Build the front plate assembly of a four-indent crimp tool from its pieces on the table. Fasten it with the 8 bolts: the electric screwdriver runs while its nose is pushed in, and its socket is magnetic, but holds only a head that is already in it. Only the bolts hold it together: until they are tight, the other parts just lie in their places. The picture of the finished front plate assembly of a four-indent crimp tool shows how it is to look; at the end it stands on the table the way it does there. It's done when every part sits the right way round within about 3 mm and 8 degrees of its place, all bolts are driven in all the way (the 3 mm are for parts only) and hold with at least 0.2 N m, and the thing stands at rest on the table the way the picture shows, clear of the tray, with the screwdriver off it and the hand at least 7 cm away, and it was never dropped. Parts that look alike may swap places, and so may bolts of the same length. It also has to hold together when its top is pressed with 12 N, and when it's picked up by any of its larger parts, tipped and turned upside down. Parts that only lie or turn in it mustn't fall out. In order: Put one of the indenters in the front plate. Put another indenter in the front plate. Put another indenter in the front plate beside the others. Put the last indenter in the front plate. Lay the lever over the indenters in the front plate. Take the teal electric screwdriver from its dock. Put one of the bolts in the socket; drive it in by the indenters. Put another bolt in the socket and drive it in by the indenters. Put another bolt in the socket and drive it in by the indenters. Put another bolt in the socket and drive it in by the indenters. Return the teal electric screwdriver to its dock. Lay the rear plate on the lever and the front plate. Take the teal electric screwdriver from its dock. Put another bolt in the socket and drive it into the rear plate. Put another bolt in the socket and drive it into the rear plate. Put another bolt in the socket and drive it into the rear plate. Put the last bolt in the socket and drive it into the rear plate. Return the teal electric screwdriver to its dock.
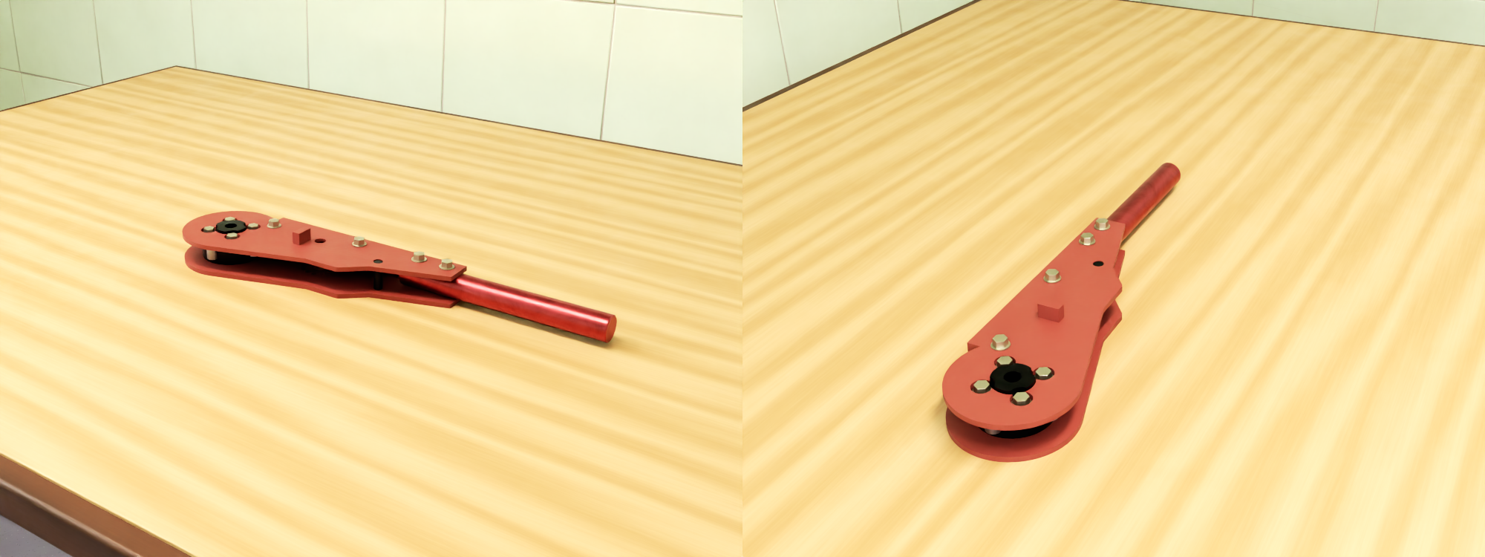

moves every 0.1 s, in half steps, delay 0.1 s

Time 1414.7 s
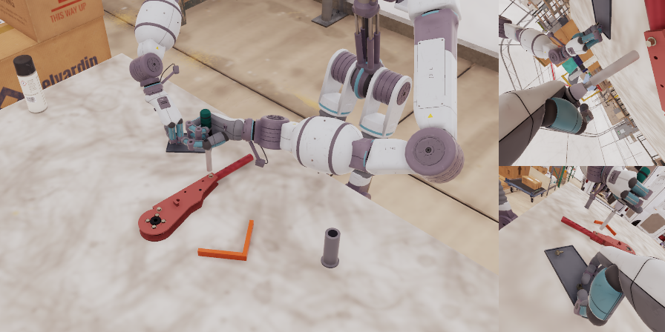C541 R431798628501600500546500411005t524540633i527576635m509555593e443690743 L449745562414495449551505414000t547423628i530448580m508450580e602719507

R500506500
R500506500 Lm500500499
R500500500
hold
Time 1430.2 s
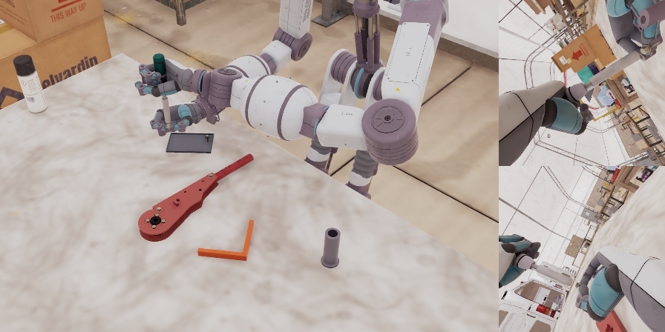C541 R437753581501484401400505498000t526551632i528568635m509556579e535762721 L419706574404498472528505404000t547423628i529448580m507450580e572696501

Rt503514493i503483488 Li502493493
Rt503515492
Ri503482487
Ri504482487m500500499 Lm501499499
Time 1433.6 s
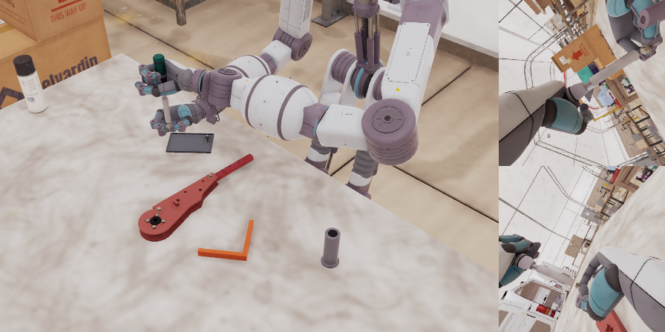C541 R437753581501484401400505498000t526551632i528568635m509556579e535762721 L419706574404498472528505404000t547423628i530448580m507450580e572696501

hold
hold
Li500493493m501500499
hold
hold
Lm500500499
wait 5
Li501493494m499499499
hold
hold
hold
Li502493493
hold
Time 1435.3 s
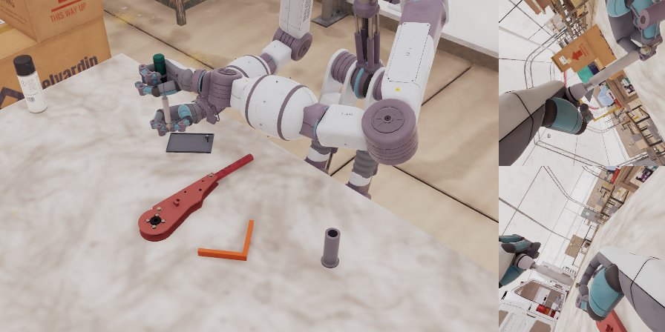C541 R437753581501484401400505498000t526551632i528568635m509556579e535762721 L419706574404498472528505404000t547423628i530448580m507450580e572696501

hold
hold
Lm501500499
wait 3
Ri504481485 Li500493494
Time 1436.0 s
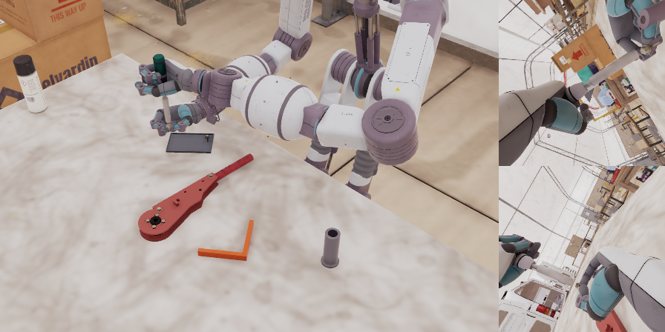C541 R437753581501484401400505498000t526551632i528568635m509556579e535762721 L419706574404498472528505404000t547423628i530448580m508450580e572696501

hold
hold
Rt502513494i504482486
Rt502511496i504484488m500500501 Lm499499499
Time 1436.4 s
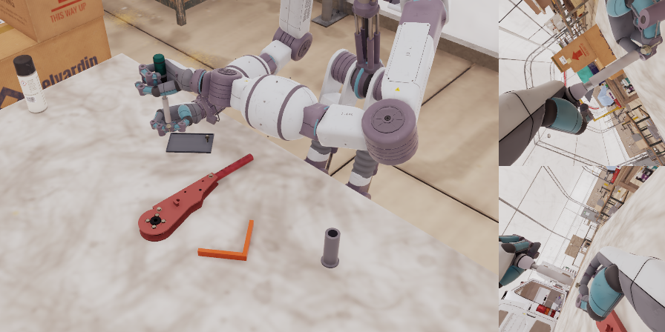C541 R437753581501484401400505498000t525551632i528568635m509556579e535762721 L419706574404498472528505404000t547423628i530448580m508450580e572696501

Rt501508497i503486489
Rt501505498i503488491m500499502
Rt500503499i502491493m500499503
Ri500492494m500499504
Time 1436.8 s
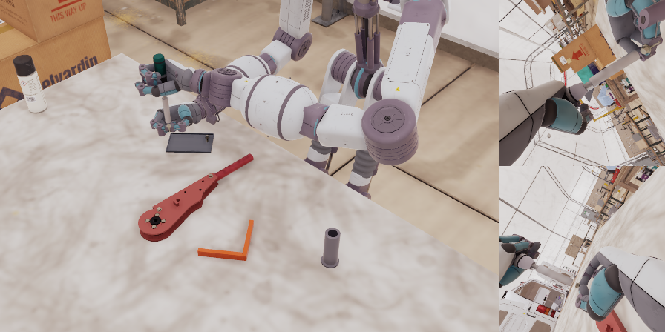C541 R437753581501484401400505498000t526550633i530568635m509555580e535762721 L419706574404498472528505404000t547423628i530448580m507450580e572696501

Ri500491494
Rt501505499m500500502
Rt500503500i501493495
Ri501494495m500500502
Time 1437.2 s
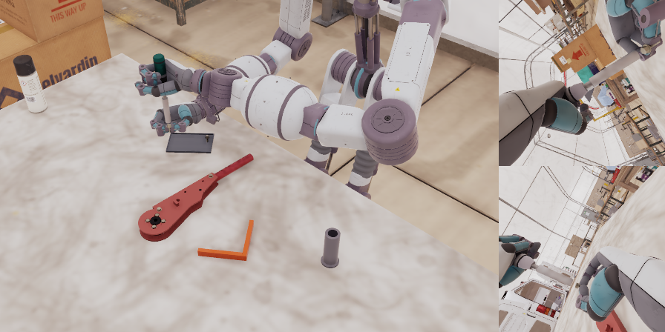C541 R437753581501484401400505498000t525550632i529568635m509555584e535762721 L419706574404498472528505404000t547423628i530448580m507450580e572696501

Rt500503499i501493495 Lm501500499
hold
Rt500504498i501492494 Li502493493
hold
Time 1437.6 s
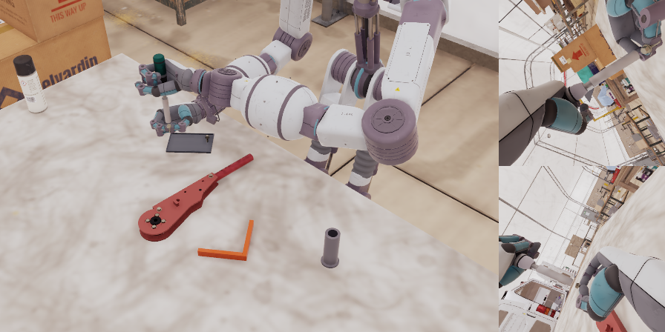C541 R437753581501484401400505498000t525550632i528568635m509555585e535762721 L419706574404498472528505404000t547423628i530448580m508450580e572696501

hold
Rt500502500i501495496 Lm500499499
Rt500500501i501497498m500500501
Rm500500502
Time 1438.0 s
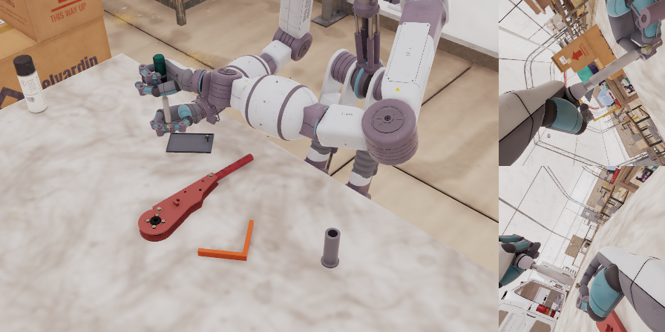C541 R437753581501484401400505498000t525550632i527568635m509555585e535762721 L419706574404498472528505404000t547423628i530448580m508450580e572696501

Rt500501500 Li500493494
Rt500503499i500495497
Ri501495497 Lm499499499
hold
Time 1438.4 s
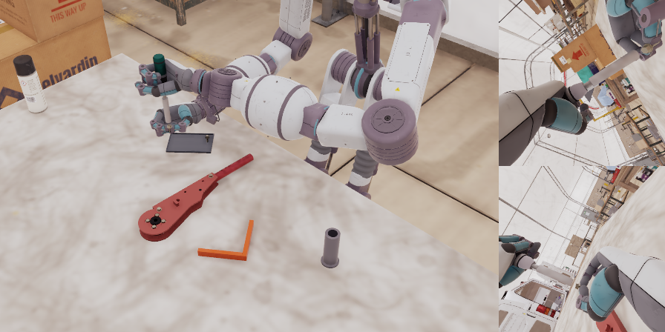C541 R437753581501484401400505498000t524549633i528568635m509555587e535762721 L419706574404498472528505404000t547423628i530448580m508450580e572696501

Rt501502500i501496498
Rt500502500
Rt500502499i500496497
Rt500503499i500495497
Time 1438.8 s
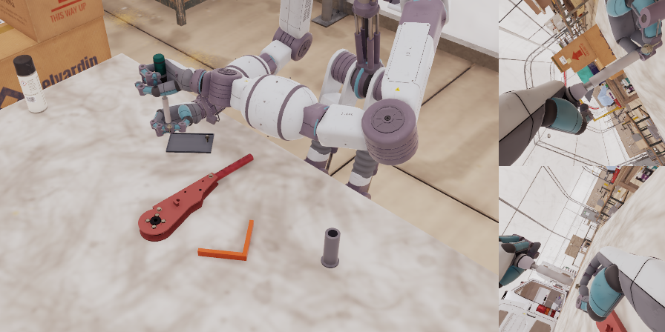C541 R437753581501484401400505498000t525549633i528568635m509555587e535762721 L419706574404498472528505404000t547423628i530448580m507450580e572696501

Ri501495496
Ri501495497
Rt501502500i501496498 Lm501500499
Rt501502499i501496497
Rt501503499i501495497
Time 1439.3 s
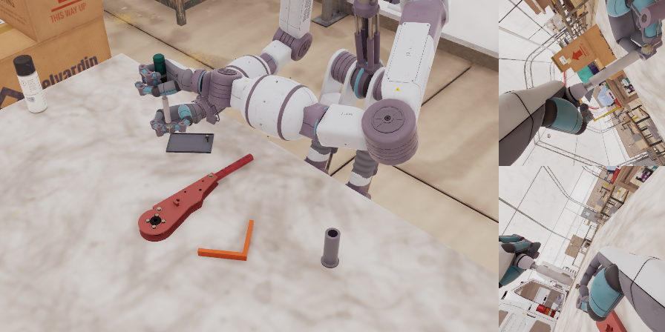C541 R437753581501484401400505498000t525549633i528568635m509555587e535762721 L419706574404498472528505404000t547423628i530448580m508450580e572696501

Rt500504498 Li502493493
Ri501494496
Rt500503499i501495497
Rt501502500i501496498
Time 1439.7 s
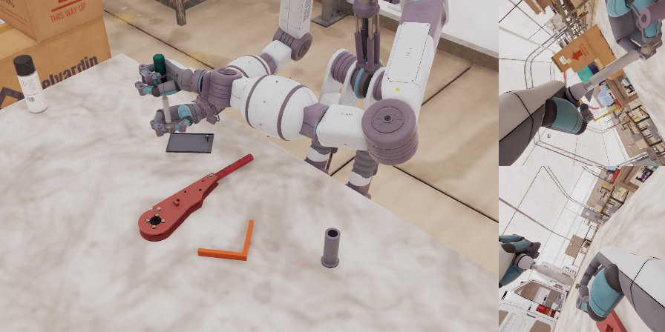C541 R437753581501484401400505498000t524549633i527568635m509555587e535762721 L419706574404498472528505404000t547423628i530448580m508450580e572696501

hold
Rm500500501
Rt500503499i501495497 Li500493494m499499499
Rt500503498
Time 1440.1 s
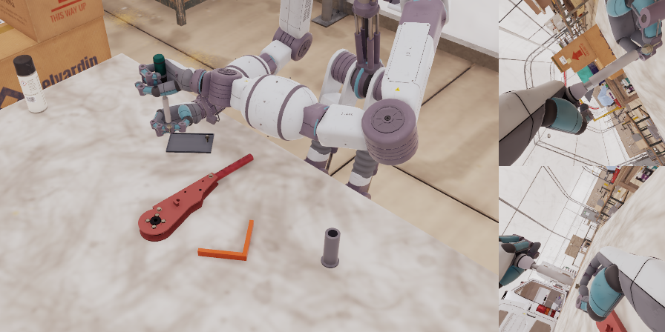C541 R437753581501484401400505498000t525549633i528568635m509555588e535762721 L419706574404498472528505404000t547423628i530448580m508450580e572696501

Rt500504498i501494496m500500499
hold
hold
hold
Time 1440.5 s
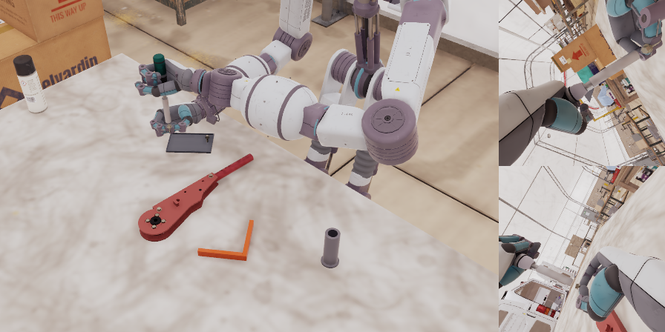C541 R437753581501484401400505498000t524549633i528568635m509555587e535762721 L419706574404498472528505404000t547423628i530448580m507450580e572696501

hold
hold
hold
Lm501499499
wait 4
Li502493493
hold
hold
hold
